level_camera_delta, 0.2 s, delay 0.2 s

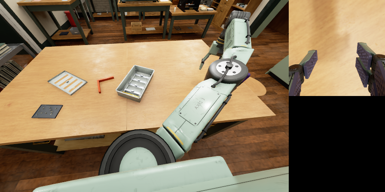R 412 399 521, -5 99 -9, -90 -1 44, 64. Base. Head -8 54. Camera 1329, 0 81 59, 100 0 0

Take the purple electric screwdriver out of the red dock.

R527502484491431501500
